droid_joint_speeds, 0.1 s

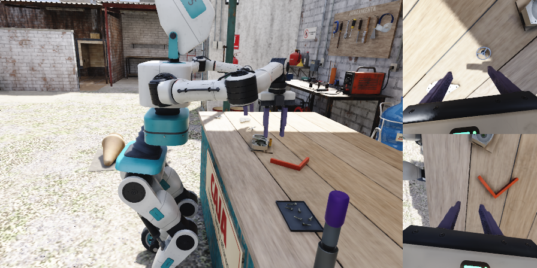R joints 100 41 -86 98 -83 97 -33, 479 -185 166, 5 1 -100, 100 2 5, 53. L joints 116 66 -122 80 -76 77 -20, 508 464 102, 11 -6 -99, -51 -86 0, 101. Torso joints 266. Base. Camera 166 -1172 479, 2 95 -31, 100 -2 3

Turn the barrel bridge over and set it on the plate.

[0.00, 0.00, 0.00, 0.01, 0.00, 0.00, 0.00, 0.59, -0.18, 0.03, 0.04, -0.66, 0.03, -0.04, 0.19, 0.21, 0.000, 0.000, 0.000, 0.00]
